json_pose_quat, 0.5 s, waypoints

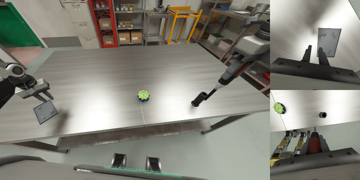R 390 -309 311, 0 -1 -100, 30 -95 1, 30. L 370 543 80, 0 0 -100, -67 75 0, 24. Base. Head 5 50. Camera 116 7 520, 64 6 -77, 9 -100 0
{"right": {"position": [0.390, -0.309, 0.311], "rotation": [0.003, 0.988, 0.152, 0.002], "gripper": 0.030}, "left": {"position": [0.370, 0.543, 0.080], "rotation": [0.002, 0.357, -0.934, 0.001], "gripper": 0.024}, "base": [0.000, 0.000, 0.000], "head": [0.088, 0.874]}

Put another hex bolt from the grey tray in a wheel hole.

{"right": {"position": [0.386, -0.306, 0.313], "rotation": [0.001, 0.988, 0.152, 0.000], "gripper": 0.020}, "left": {"position": [0.355, 0.640, 0.054], "rotation": [0.000, 0.331, -0.944, 0.001], "gripper": 0.020}}
